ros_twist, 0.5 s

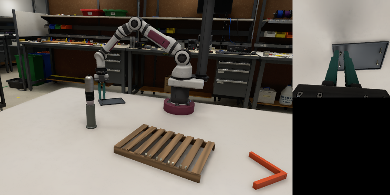R 33 -457 26, 11 6 -99, -48 88 0, 12. Camera 1126 136 428, -91 -27 -31, -29 96 3

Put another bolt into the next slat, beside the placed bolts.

twist: {linear: {x: 0.001, y: 0.000, z: -0.014}, angular: {x: 0.00, y: 0.00, z: 0.00}}
gripper: {position: 0.012}
